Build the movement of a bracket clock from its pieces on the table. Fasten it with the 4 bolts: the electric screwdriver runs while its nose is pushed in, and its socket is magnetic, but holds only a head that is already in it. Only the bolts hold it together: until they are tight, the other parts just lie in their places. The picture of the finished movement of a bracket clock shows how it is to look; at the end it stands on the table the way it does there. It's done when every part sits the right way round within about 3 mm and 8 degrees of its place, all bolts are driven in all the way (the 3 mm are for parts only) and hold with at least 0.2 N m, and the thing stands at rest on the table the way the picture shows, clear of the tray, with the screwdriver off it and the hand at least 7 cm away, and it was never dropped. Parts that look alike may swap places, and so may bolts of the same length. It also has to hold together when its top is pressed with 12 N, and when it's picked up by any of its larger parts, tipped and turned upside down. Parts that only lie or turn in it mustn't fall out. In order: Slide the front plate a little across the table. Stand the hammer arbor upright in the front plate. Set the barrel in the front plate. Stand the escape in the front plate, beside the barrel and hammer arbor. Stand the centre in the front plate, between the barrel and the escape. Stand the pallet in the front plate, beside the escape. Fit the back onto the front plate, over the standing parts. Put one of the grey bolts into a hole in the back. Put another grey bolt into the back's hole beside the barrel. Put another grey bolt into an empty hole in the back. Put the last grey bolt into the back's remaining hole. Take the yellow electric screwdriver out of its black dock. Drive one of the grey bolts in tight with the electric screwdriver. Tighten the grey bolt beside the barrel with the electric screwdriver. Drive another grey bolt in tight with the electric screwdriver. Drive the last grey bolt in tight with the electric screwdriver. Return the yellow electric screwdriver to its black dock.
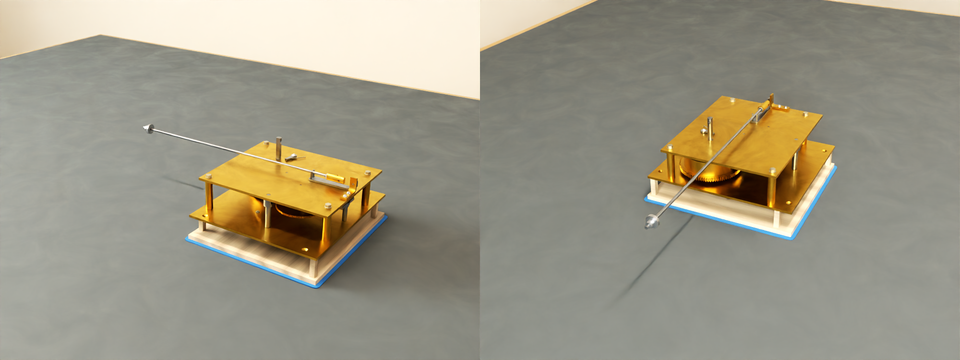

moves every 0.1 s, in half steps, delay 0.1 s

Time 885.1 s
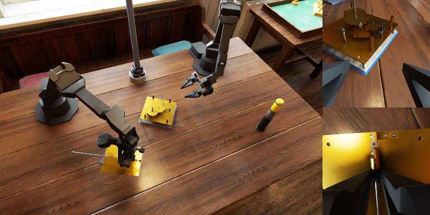C552 R488722358502600497484498401009 L549730459420552472465497594059

R568466582495452496500
R566464583495452495500
R563464585493454494500
R560462588495454495500
R559462592495454495500
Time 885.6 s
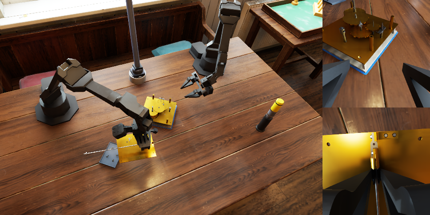C552 R499721374503600497513497401009 L549730459420552472465497594059

R556462597495454495500
R552464600495454495500
R550466602495454495500
R548466603495452495500
R544466602495452495500
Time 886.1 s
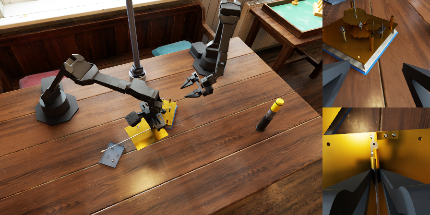C552 R509718393503600497544496410009 L549730459420552472465497594059

R540466601495452495500
R537464602495454495500
R533464603495454495500
R529462604495454495500
R524462605497454495500
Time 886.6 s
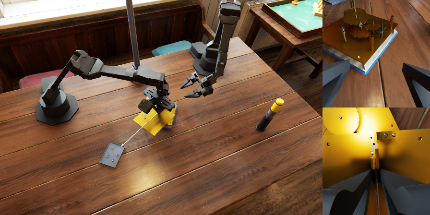C552 R516717416504600497573495432009 L549730459420552472465497594059

R520462604497454495500
R516464604498454493500
R513470601498454493500
R510488596498458493500
R509500579498466493500
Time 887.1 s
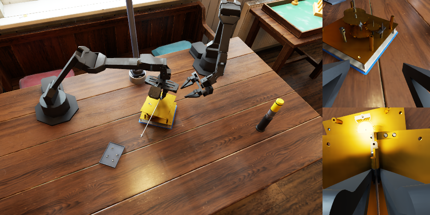C552 R518715436504600498591495459009 L549730459420552472465497594059

R506506552498480491500
R504504524498492491500
R503492503
R504478495
R504470495
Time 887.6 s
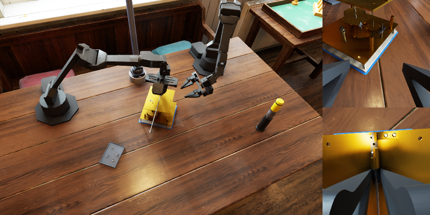C552 R519720446505600498595495470009 L549730459420552472465497594059

R505468495
hold
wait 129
R507476496502500492500
R507490496504500495500
R508498494
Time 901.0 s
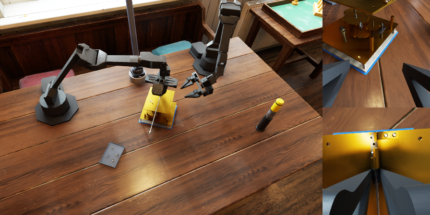C552 R519721445505600498595495470009 L549730459419552472465497594059

R506502493503500497500
R504498493
hold
R505478497500500494500
R506466500500500492500
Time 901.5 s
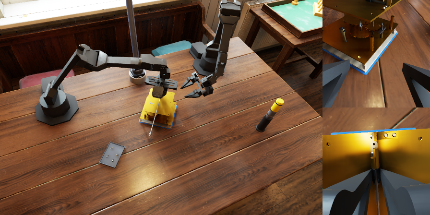C552 R519724445504600499595496470009 L549730459419552472465497594059

R506464500
R506462500
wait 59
R508470500
R508480500500500494500
R508486500
R508486500499500496500
R506482500500500494500
R504470499
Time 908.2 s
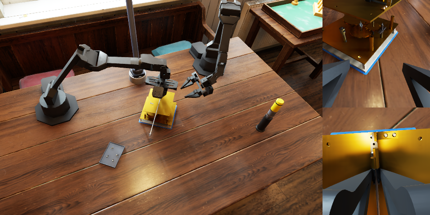C552 R519724445504600499595496470009 L549730459419552472465497594059

R504462499501500490500
hold
R504460499
hold
R506456500
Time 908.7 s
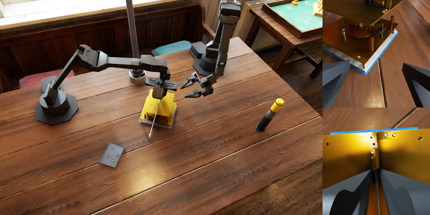C552 R519725445503600499595496470009 L549730459419552472465497594059

hold
R506460500
R506472500500500494500
R504482499
R504482501499500496500
R504480501
R506470502500500494500
R506462502500500492500
hold
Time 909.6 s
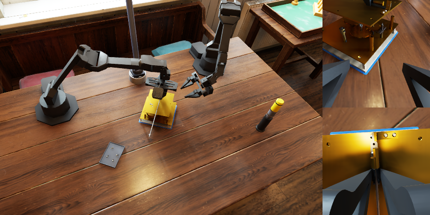C552 R519726445503600499595497470009 L549730459419552472465497594059

hold
hold
hold
hold
hold
hold
hold
hold
hold
hold
hold
hold
hold
hold
hold
hold
hold
hold
hold
hold
hold
hold
hold
hold
hold
hold
hold
hold
hold
hold
hold
hold
hold
hold
hold
hold
hold
hold
hold
hold
hold
hold
hold
hold
hold
hold
hold
hold
hold
hold
hold
R508470502500500492500
R506478502500500494500
R506480502
hold
R506474500
R506466500500500492500
R506464500
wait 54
R506470500
R506480500500500494500
R506482500499500496500
R506484500
R506478500500500494500
R508464500500500492500
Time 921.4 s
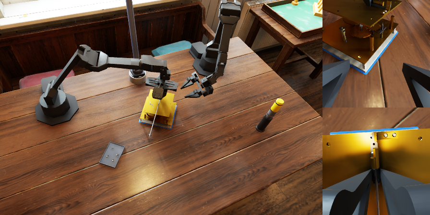C552 R519726445503600499595497470009 L549730459419552472465497594059

R508460500
R508458500
hold
hold
hold
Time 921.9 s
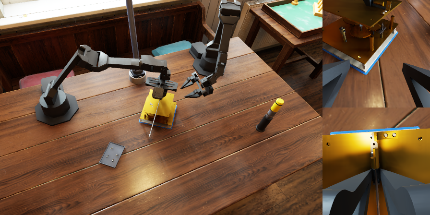C552 R519726445503600499595497470009 L549730459419552472465497594059

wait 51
R508466500
R508472500
R506482500500500494500
R506484500
hold
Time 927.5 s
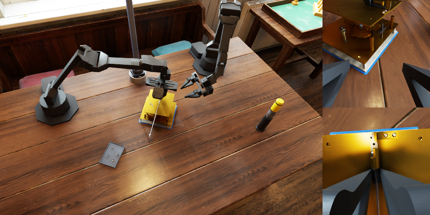C552 R519726445503600499595497470009 L549730459419552472465497594059

R506476500
R506466500500500492500
hold
R506464500
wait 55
R506466500
R507478498500500494500
R507492498499500496500
R507500498499500498500
R506504500
R506502500499500498500
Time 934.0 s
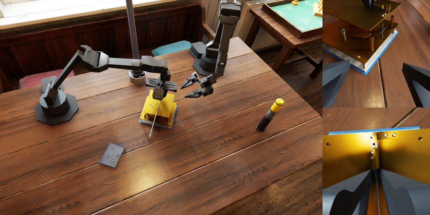C552 R519727445502600499595498470009 L549730459419552472465497594059

R506498500499500498500
R506496500
R506488502
R508474502500500494500
R508462502500500492500
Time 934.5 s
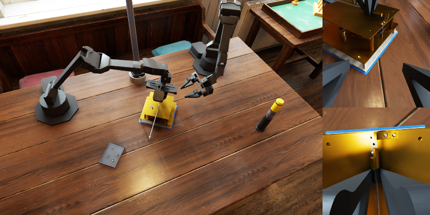C552 R519731444500600499595499470009 L549730459419552472465497594059

R508460502
hold
R508458502501500490500
hold
hold
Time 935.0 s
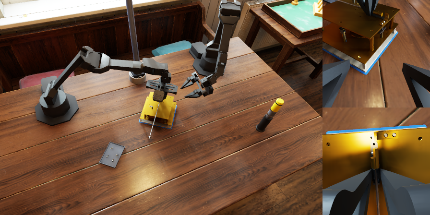C552 R519730445500600499595500470009 L549730459419552472465497594059

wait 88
R508460500
R511460499499502489500
hold
R513462498
R513462499
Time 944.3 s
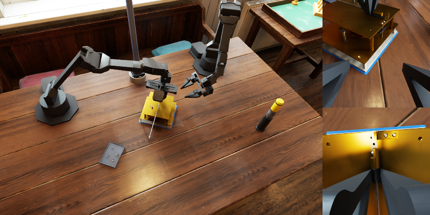C552 R519730445500600498595499469009 L549730459419552472465497594059

hold
R510462501
hold
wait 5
R510462501
R512462501499500487500
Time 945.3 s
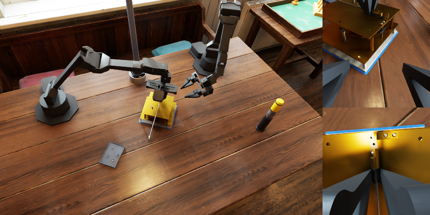C552 R519730444501600498595499469009 L549730459419552472465497594059

hold
hold
hold
R506460502500500492500
hold
hold
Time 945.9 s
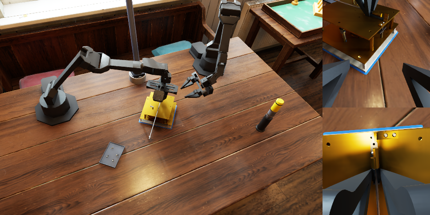C552 R519731444502600498595498469009 L549730459419552472465497594059

hold
R508460502
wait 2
R508470502500500492500
R506482500499500496500
R506488500
hold
R508480500
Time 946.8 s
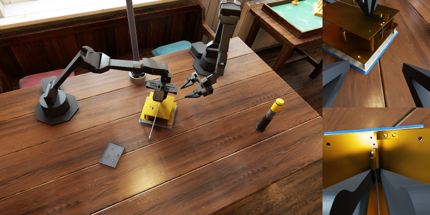C552 R519731444501600498595498469009 L549730459419552472465497594059

R508468500500500492500
R510464501
R510462501
hold
hold
hold
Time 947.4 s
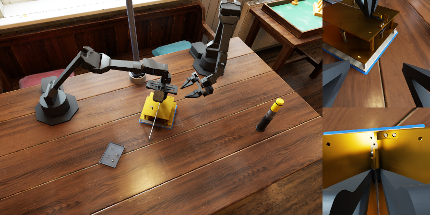C552 R519731444501600498595499469009 L549730459419552472465497594059

hold
R508468500
R506476502500500494500
R506484502499500496500
R504486501
R506482502
R506474502500500494500
R506466500500500492500
hold
R506464500
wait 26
R508464500
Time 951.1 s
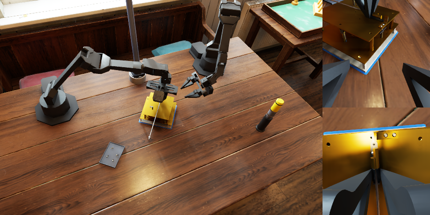C552 R519732444500600498595499469009 L549730459419552472465497594059

hold
hold
hold
hold
hold
hold
hold
hold
hold
hold
hold
hold
hold
hold
hold
hold
hold
hold
hold
hold
hold
hold
hold
hold
hold
hold
hold
hold
hold
hold
R508466500
R506474502
R506484502499500496500
R504486501
R506482502
R506474502500500494500
R508466502500500492500
R508464502
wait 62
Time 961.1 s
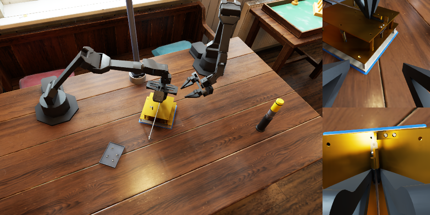C552 R519732445500600498595499469009 L549730459419552472465497594059

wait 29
R508466502
R506472502
R505478504502498494500
R507480504
hold
R507478506
R506478508
R505480510502496494500
hold
R505480512
R505482512504496495500
hold
hold
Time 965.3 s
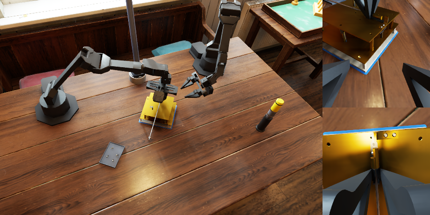C552 R519732445500600499595499469009 L549730459419552472465497594059

hold
hold
hold
hold
hold
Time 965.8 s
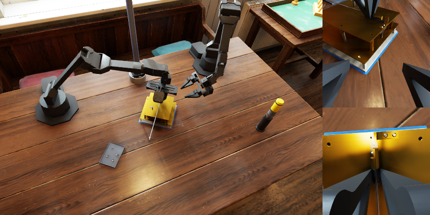C552 R519732445500600499595499470009 L549730459419552472465497594059

hold
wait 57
R505480510501498496509
hold
hold
hold
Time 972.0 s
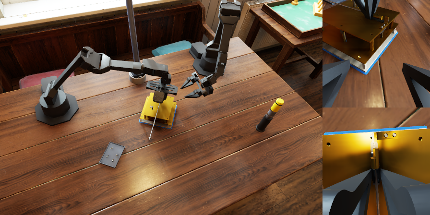C552 R519732445500600499595500470010 L549730459419552472465497594059

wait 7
R507468506500500492500
R506456502501500490515
R506454500501500490503
hold
R506454500501500490497
R506456500501500490508
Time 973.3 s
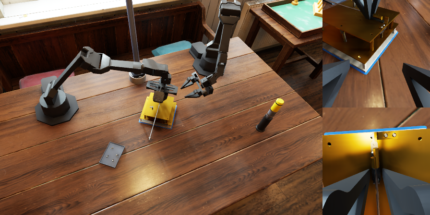C552 R519732445500600499595499470013 L549730459419552472465497594059

hold
hold
hold
hold
hold
hold
hold
hold
hold
hold
hold
hold
hold
hold
hold
hold
hold
hold
hold
hold
hold
R506458500
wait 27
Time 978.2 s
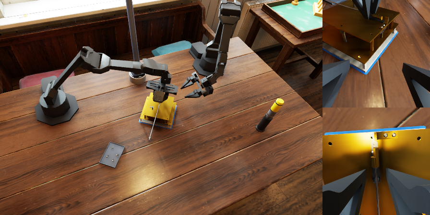C552 R519731445501600499595499470022 L549730459419552472465497594059

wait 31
R506458500
R507436498
R507410498
R503392505509496490500
R498392516518492488500 L497488495496498499500
R488412528530490488500 L489472488494492492500
